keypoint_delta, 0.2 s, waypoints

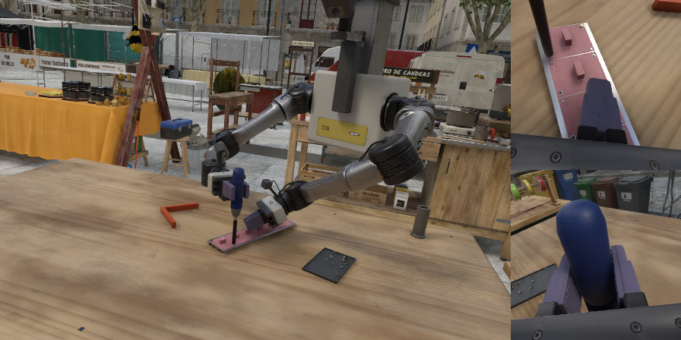R -17 327 904, 49 -2 -87, -87 0 -49, 31. L 21 456 986, -83 48 -29, -33 0 94, 0. Base. Camera 501, 2 28 96, 100 -9 0

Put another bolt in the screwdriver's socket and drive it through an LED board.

R501501499472502484527502515 L501503500501502501501502501 B500500500
